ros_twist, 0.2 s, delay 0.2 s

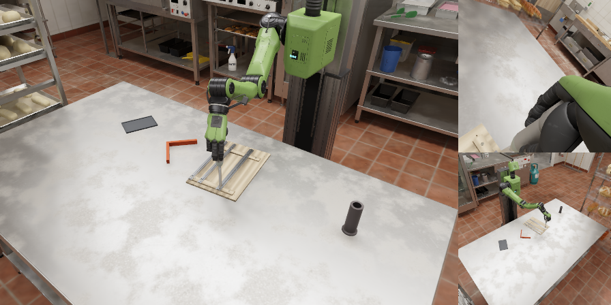R 708 44 164, 3 -3 -100, 86 50 2, 22, tips 15 20 124, 23 57 125, 6 57 125, -11 43 57. Base. Camera 1403 634 845, -63 -50 -59, -62 79 0

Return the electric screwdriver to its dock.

twist: {linear: {x: 0.002, y: 0.000, z: 0.064}, angular: {x: 0.00, y: 0.00, z: 0.00}}
gripper: {position: 0.007}
thumb: {thumb_x: 0.000, thumb_y: 0.000, thumb_z: 0.000}
index: {index_x: 0.000, index_y: 0.000, index_z: 0.000}
middle: {middle_x: 0.000, middle_y: 0.000, middle_z: 0.000}
ring: {ring_x: 0.000, ring_y: 0.000, ring_z: 0.000}
cmd_vel: {linear: {x: 0.000, y: 0.000}, angular: {z: 0.00}}
